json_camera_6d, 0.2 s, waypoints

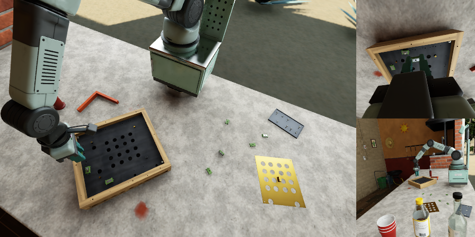R -330 119 534, -6 55 83, -45 -76 47, 22. Camera 644, 6 -54 -84
{"arm": {"position": [-0.330, 0.119, 0.534], "rotation": [-0.891, 0.345, -0.297, -0.450, -0.760, 0.469], "gripper": 0.022}}

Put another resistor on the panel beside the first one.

{"arm": {"position": [-0.330, 0.132, 0.553], "rotation": [-0.893, 0.342, -0.293, -0.445, -0.764, 0.467], "gripper": 0.017}}
